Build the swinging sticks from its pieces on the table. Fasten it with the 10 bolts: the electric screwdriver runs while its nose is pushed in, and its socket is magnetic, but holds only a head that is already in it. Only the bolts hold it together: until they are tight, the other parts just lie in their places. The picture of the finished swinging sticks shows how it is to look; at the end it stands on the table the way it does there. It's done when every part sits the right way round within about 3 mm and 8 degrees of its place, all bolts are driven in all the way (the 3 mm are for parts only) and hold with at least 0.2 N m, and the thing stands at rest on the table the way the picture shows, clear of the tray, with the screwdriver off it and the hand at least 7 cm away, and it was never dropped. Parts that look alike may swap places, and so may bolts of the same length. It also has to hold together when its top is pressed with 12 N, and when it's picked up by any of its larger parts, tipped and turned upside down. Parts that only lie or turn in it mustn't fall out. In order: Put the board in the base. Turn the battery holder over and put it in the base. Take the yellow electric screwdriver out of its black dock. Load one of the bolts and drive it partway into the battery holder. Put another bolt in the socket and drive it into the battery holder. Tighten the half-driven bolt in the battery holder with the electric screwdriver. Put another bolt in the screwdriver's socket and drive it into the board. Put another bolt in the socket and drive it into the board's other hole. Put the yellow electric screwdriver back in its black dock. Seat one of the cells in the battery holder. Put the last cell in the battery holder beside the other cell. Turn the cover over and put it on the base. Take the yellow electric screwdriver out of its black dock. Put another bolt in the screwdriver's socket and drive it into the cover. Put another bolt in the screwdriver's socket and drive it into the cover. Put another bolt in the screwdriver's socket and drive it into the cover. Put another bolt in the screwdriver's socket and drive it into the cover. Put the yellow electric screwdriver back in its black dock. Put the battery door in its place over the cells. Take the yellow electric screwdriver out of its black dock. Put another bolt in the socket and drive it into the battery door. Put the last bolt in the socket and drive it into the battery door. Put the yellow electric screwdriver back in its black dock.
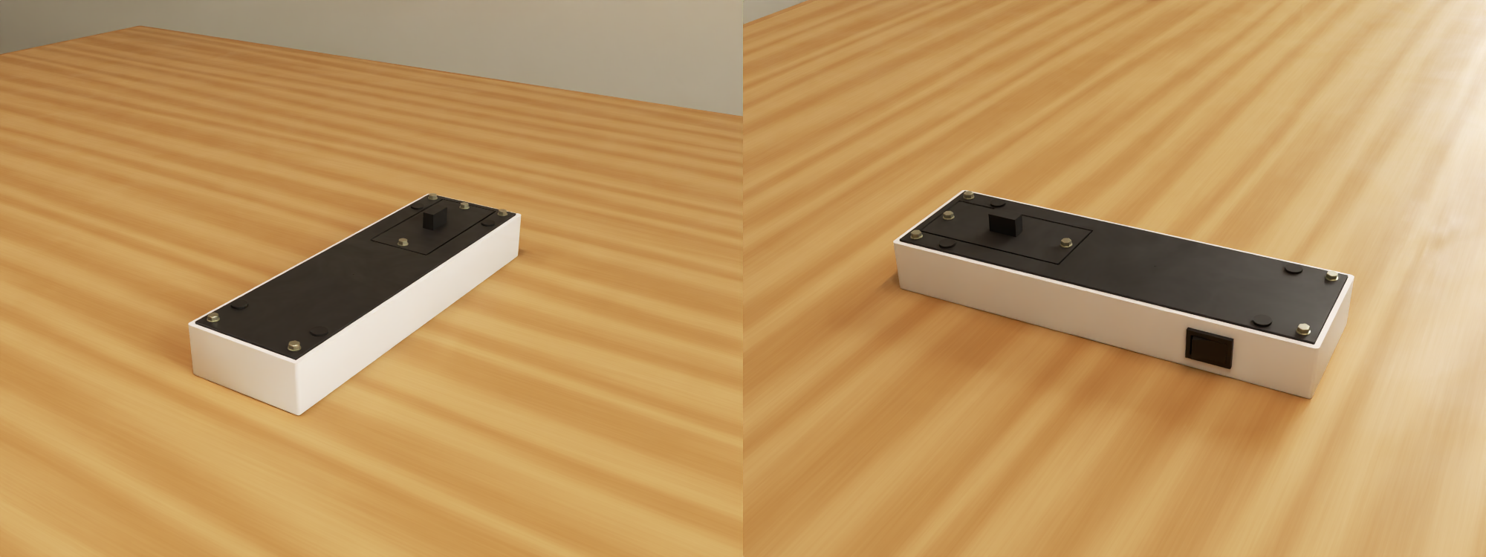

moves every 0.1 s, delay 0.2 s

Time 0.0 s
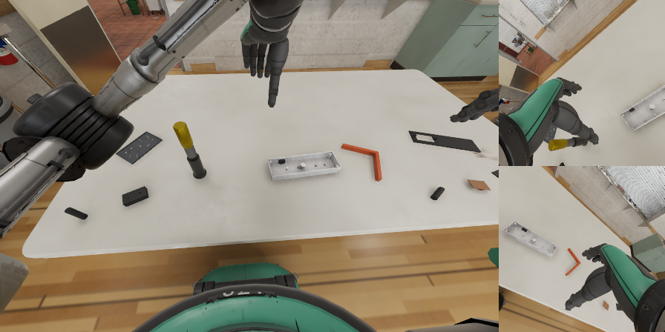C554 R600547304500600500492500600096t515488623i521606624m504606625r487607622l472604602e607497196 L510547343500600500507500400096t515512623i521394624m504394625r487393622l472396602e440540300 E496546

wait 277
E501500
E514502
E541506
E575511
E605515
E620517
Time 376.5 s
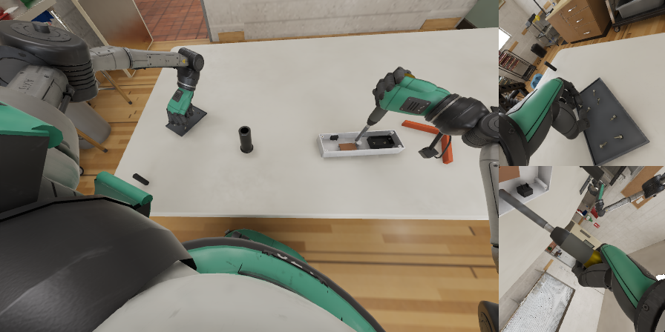C561 R587570350510507599401506510000t536563603i520536570m506535570r491531565l478530562e596582220 L433616369498600497564504577004t518467606i519439608m506457574r491460566l479461560e421532321 E526554

R500501499t499503499
R500501499t499502499
hold
R499501500
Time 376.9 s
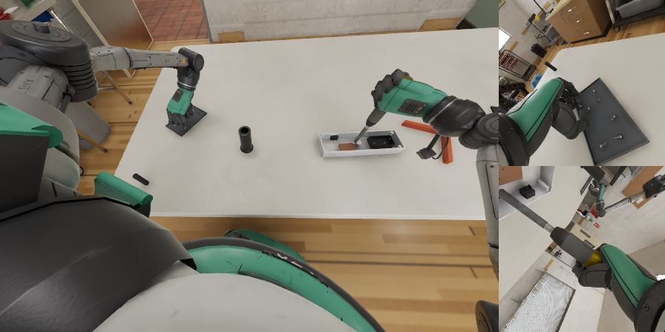C561 R587572350510507599401506510000t535563603i520536570m506535570r491531565l478530562e595582220 L433616369498600497564504577004t518467606i519439608m506457574r491460566l479461560e421532321 E526554

hold
R499500499
R500500499
R501500499
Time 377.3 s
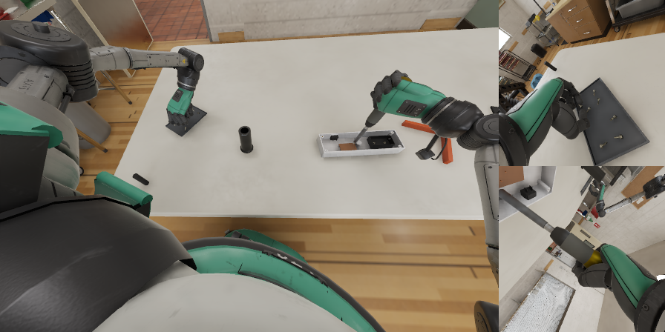C561 R587572350510507599401506510000t535563603i520536570m506535570r491531565l478530562e595583220 L433616369498600497564504577004t518467606i519439608m506457574r491460566l479461560e421532321 E526554

Ri501508486
R500500500
R499501500
R499502500t499503498
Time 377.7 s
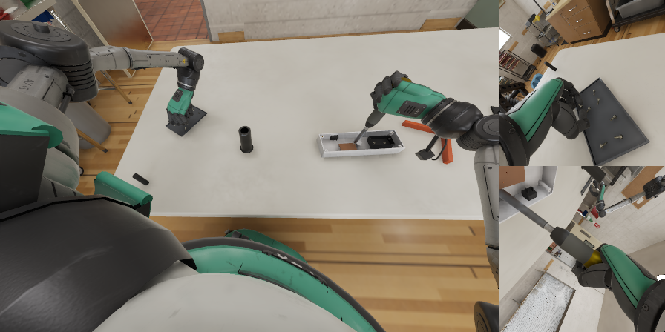C561 R587572350510507599401506510000t535563603i520536570m506535570r491531565l478530562e595583220 L433616369498600497564504577004t518467606i519439608m506457574r491460566l479461560e421532321 E526554

Rt499504498
R500501499
Rt498504498
R500501500t498505498
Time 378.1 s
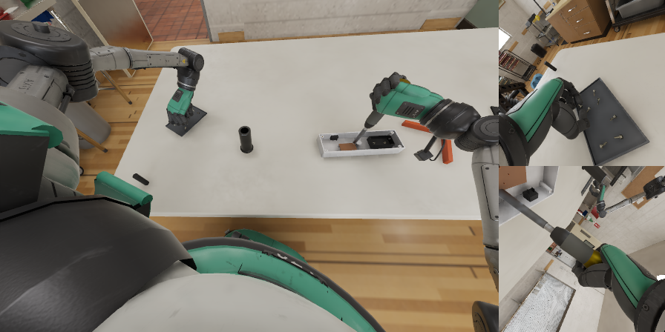C561 R587573350510507599401506510000t535563603i520536570m506535570r491531565l478530562e594583220 L433616369498600497564504577004t518467606i519439608m506457574r491460566l479461560e421532321 E526554

R500499500t498505497
hold
Rt498506497
Rt498506497
hold
Rt498506496r499511491
hold
Rt498507495
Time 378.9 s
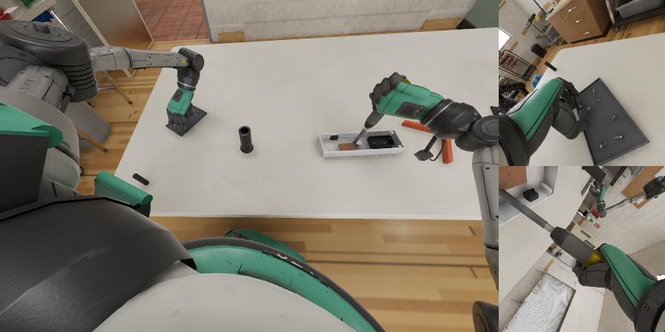C561 R587573350510507599401506510000t535564602i520536570m506535570r491531565l478530562e595583220 L433616369498600497564504577004t518467606i519439608m506457574r491460566l479461560e421532321 E526554

R500501500
R500503501
R500504501
R500504501t497507496
R500504501m499508488
R500504501r499510490
Rt498507495i502507485
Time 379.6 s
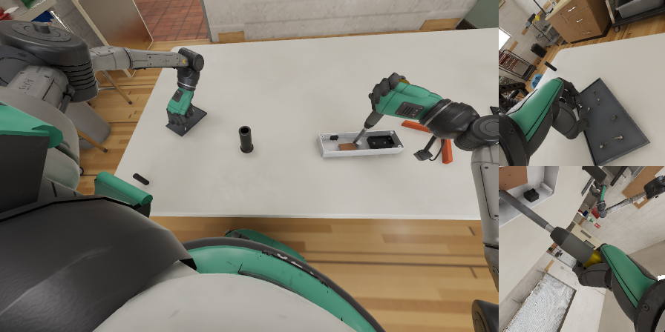C561 R587574351510508599401506510000t535565602i520536570m506535570r491531565l478530562e595583221 L433616369498600497564504577004t518467606i519439608m506457574r491460566l479461560e421532321 E526554

hold
R500504501
Rt499503498
Rt500501500
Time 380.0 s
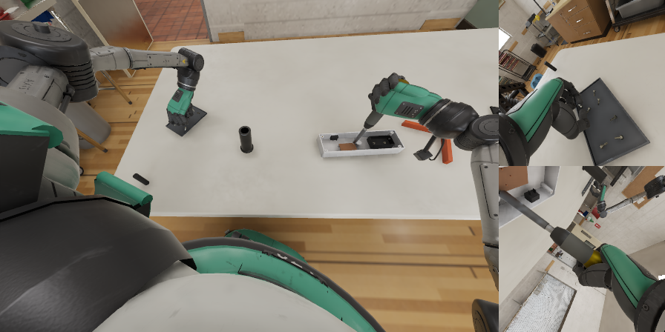C561 R587574351510508599401506510000t535565602i520536570m505535570r491531565l478530562e595583221 L433616369498600497564504577004t518467606i519439608m506457574r491460566l479461560e421532321 E526554

R499503500m500508488
R500503500
R500504499t499502499
R501504500
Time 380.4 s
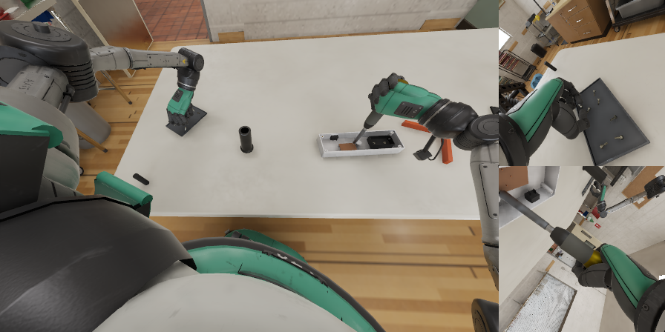C561 R587574351510508599401506510000t536563603i520536570m505535570r491531565l478530562e595583221 L433616369498600497564504577004t518467606i519439608m506457574r491460566l479461560e421532321 E526554

hold
R500503501
Rr498511490
hold
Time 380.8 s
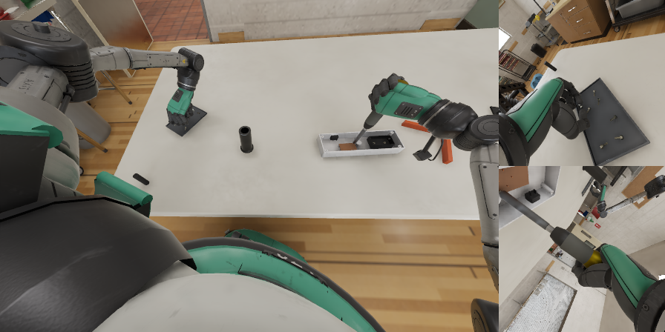C561 R587575351510508599401506510000t536563603i520536570m505535570r491531565l478530562e595583221 L433616369498600497564504577004t518467606i519439608m506457574r491460566l479461560e421532322 E526554

R500504500
hold
hold
hold
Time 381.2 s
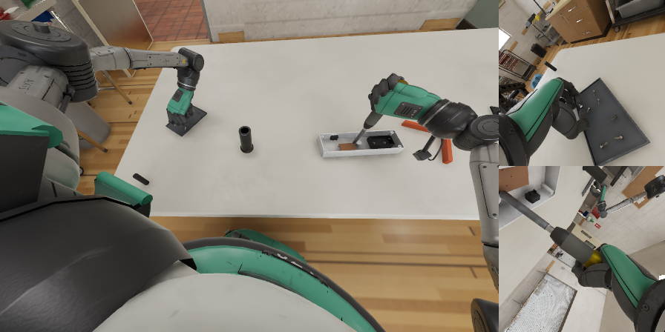C561 R587575351510508599401506509000t536563603i520536570m505535570r491531565l478530562e595583221 L433616369498600497564504577004t518467606i519439608m506457574r491460566l479461560e421532322 E526554

Ri501508486
Re476515505
hold
R500505500t498503498
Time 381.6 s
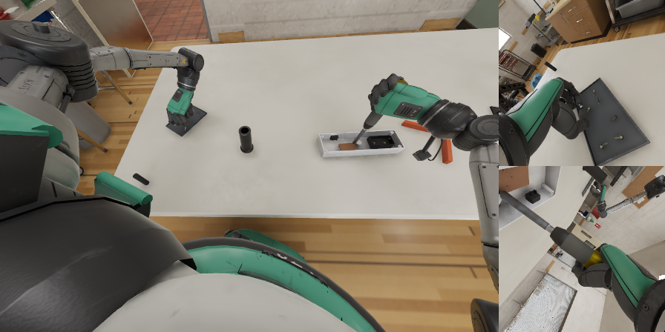C561 R587575351510508599401506509000t536563603i520536570m505535570r491531565l478530562e594583221 L433616369498600497564504577004t518467606i519439608m506457574r491460566l479461560e421532322 E526554

R501505501t498504498
R501506501t498504497r499511490
R500506501t498505497
R500506501
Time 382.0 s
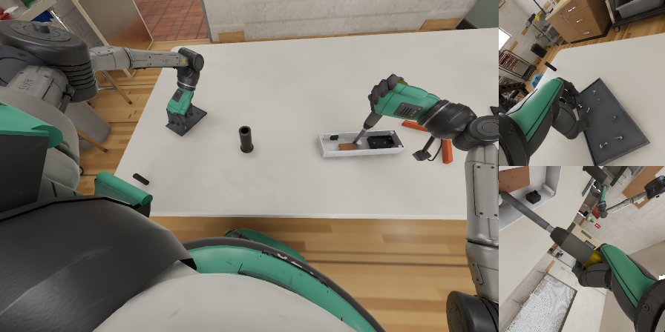C561 R587575351510509599401506509000t535563603i520536570m505535570r491531565l478530562e589586223 L433616369498600497564503577004t518467606i519439608m506457574r491460566l479461560e421532321 E526554

R500507501t498505497
Rt498505497
hold
R500507501t498506497
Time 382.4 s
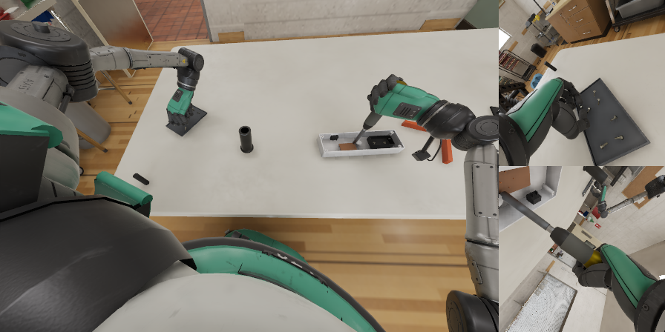C561 R587575351510509599401506510000t535564602i520536570m505535570r491531565l478530562e589586223 L433616369498600497564503577004t518467606i519439608m506457574r491460566l479461560e421532322 E526554

Rm500508488
R500507501
hold
Rt498507496
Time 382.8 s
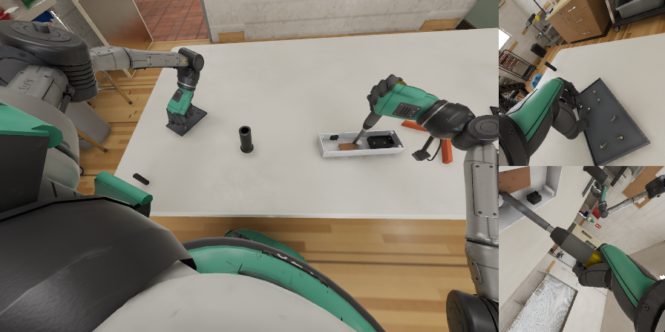C561 R587576351510509599401506509000t535564602i520536570m505535570r491531565l478530562e589586224 L433616369498600497564503577004t518467606i519439608m506457574r491460566l479461560e421532322 E526554

hold
hold
R501507500e488507500
hold
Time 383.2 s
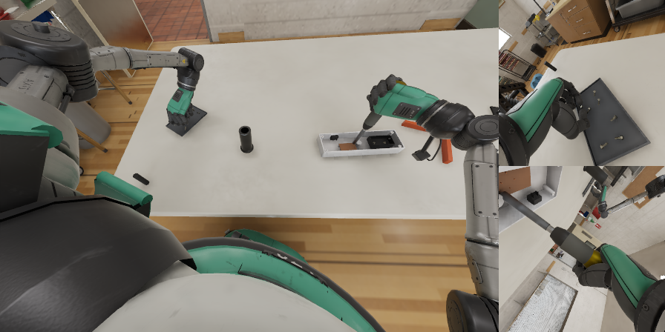C561 R587576351510509599401506509000t535564603i520536570m505535570r491531565l478530562e589586224 L433616369498600497564503577004t518467606i519439608m506457574r491460566l479461560e421532322 E526554

Rt497507495
R500507501
hold
R500508501t498507495
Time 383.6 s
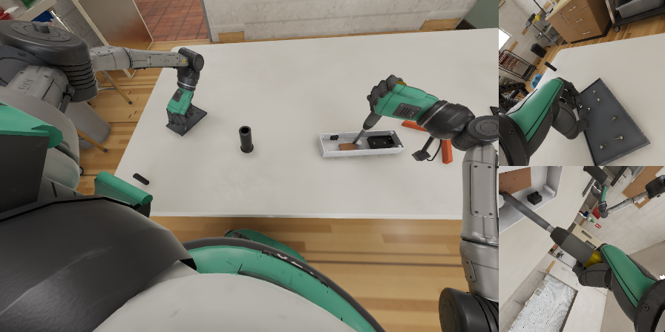C561 R587576351510509599401506510000t535565602i520536570m505535570r491531565l478530562e588587224 L433616369498600497564503577004t518467606i519439608m506457574r491460566l479461560e421532322 E526554

Rl499509486
hold
Rt498507496
hold
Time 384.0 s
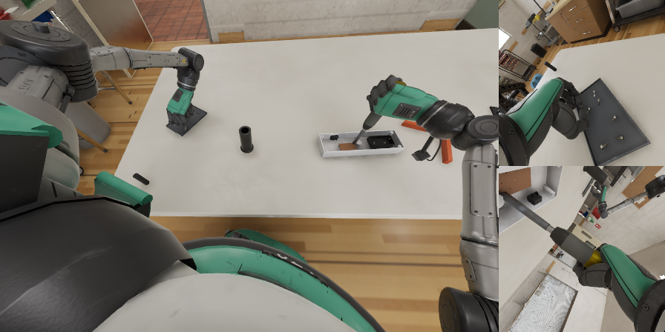C561 R587576352510509599401506509000t534565602i520536570m505535570r491531565l478530562e588587225 L433616369498600498564503577004t518467606i519439608m506457574r491460566l479461560e421532322 E526554

Ri502507485
Rt498508495
Rr499511490
Rt498505497l500509486
Rt499503498
Rt499502499
Rt499501499
Rt499502499
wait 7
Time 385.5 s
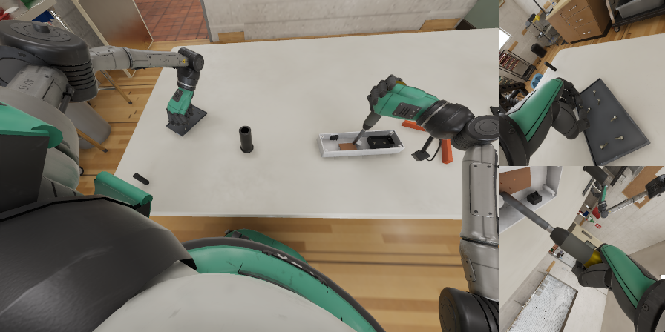C561 R587576352510510599401505510000t535563603i520536570m505535570r491531565l478530562e588587224 L433616369498600497564503577004t518467606i519439608m506457574r491460566l479461560e421532322 E526554

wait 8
Ri501508486
hold
Rl500509485
hold
hold
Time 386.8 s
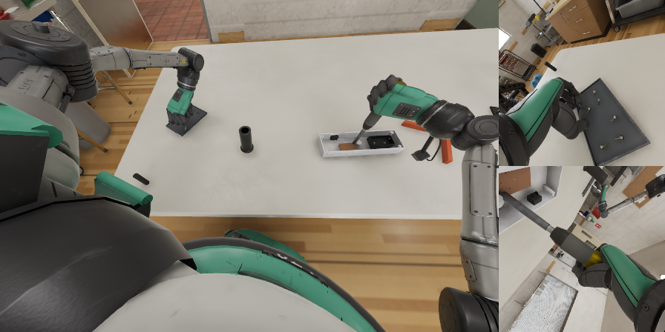C561 R587576352510510599401505510000t535563603i520536570m505535570r491531565l478530562e588587224 L433616369498600497564503577004t518467606i519439608m506457574r491460566l479461560e421532322 E526554

Rt499504498
hold
Rt498505497
hold
Rt498505497
Rt498505497
Rt498506497
hold
hold
Rt498506496
hold
hold
Rt498507496
hold
Rt497507496
Rr499510490
hold
Rt498507495m501508487
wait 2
Rt498507495
Ri502507485
Rm500508488
Rt498507495
Rt498504498
Rt499501500
hold
Rt500501499m499508488
hold
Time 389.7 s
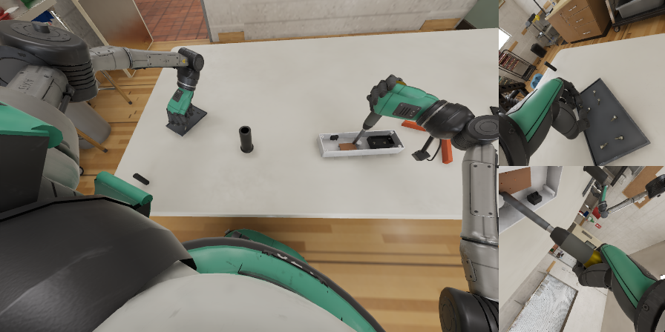C561 R587576352510510599401506510000t535564602i520536570m506535570r491531564l478530562e588587224 L433616369498600497564503577004t518467606i519439608m506457574r491460566l479461560e421532322 E526554

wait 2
Rt498503499
Rt498504499
Rr499511491
R500507500t498503499 L501501501
R500505499t499503498i501508486 L502504501
R500503499 L502507501
R499500498502500499500m500508488 L502509500
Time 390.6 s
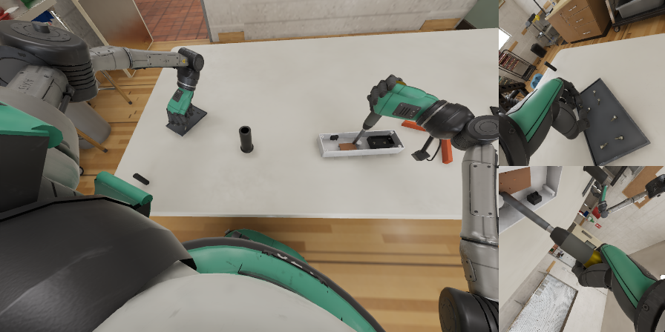C561 R587576352510510599401505510000t535563603i520536570m505535570r491531565l478530562e588587224 L433616369498600498564503577004t518467606i519439608m506457574r491460566l479461560e421532322 E526554

R495498497502500496500 L502510500
R487499497502500491500 L501508500
R480500497502500487500t498504498 L500504500
R476502498502500483500
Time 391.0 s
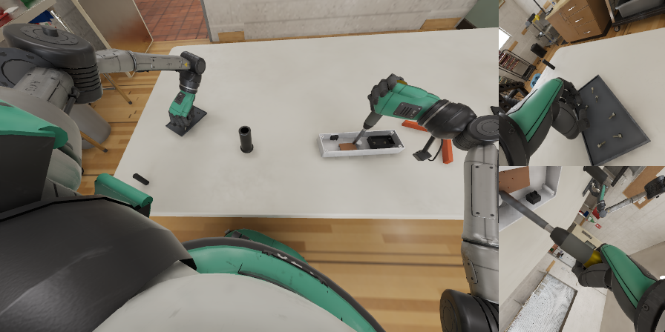C561 R586575351510508599401507510000t536563603i520536570m505535570r491531565l478530562e588587223 L433619369498600497564504577004t518467606i519439608m506457574r491460566l479461560e422533322 E526554

R475504498501500482500 L500501500
R476505499501500482500t498505497
R479505500500500485500t498504498
R486504500500500490500t499502499
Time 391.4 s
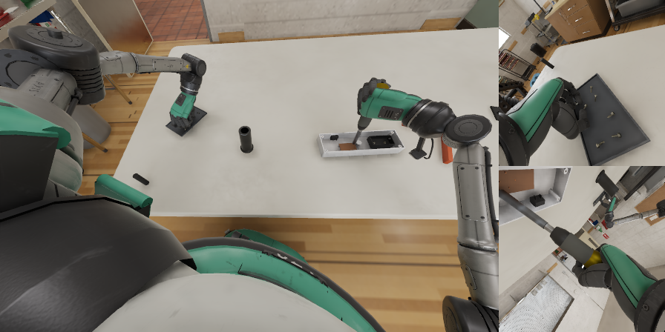C561 R577575350512504599404528510000t535563603i520536570m505535570r491531565l478530562e588587221 L433620369498600497564504577004t518467606i519439608m506457574r491460566l479461560e423534322 E526554

R493500500500499495500
R498494499
R500486499l500509486
R500474500
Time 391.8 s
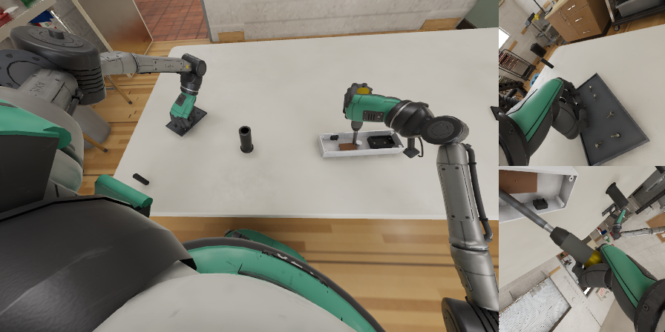C561 R571576350512503599410542510000t535563603i520536570m505535570r491531565l478530562e588587221 L433621369498600497564504577004t518467606i519439608m506457574r491460566l479461560e423534322 E526554

R500471500500500499500
R500475500t499503498r498510490
R500483499
Rt498504498
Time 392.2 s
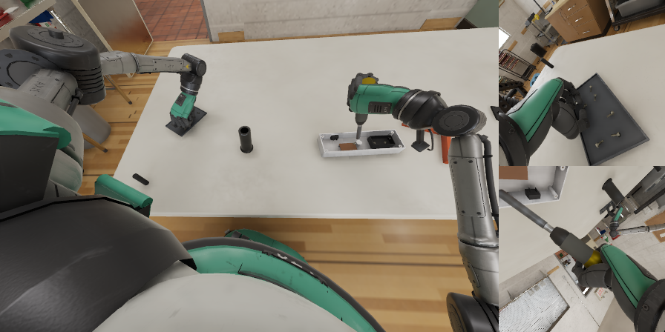C561 R571568350512502599410542510000t535563603i520536570m505535570r491531565l478530562e590585224 L433621369498600497564504577004t518467606i519439608m506457574r491460566l479461560e423534322 E526554

R500497500t498504498
Rt498505498
Rt498505497
R500499499
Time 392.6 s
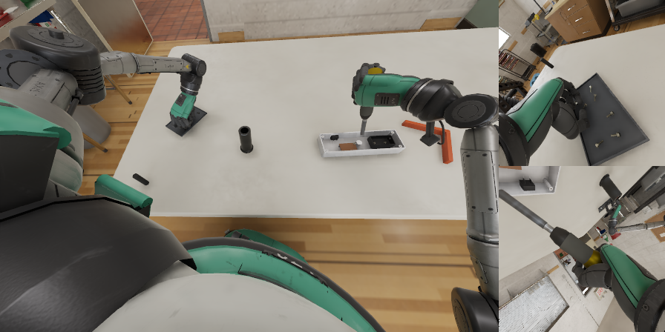C561 R571564350512502599410543510000t535563603i520536570m505535570r491531564l478530562e591584225 L433621369498600497564504577004t518467606i519439608m506457574r491460566l479461560e423534322 E526554

Rt498505497
Rt498506497
L500501499
Rt498506496 L500502499
Rr499511491 L500503500
L500502500
Rt497506496 L500499500
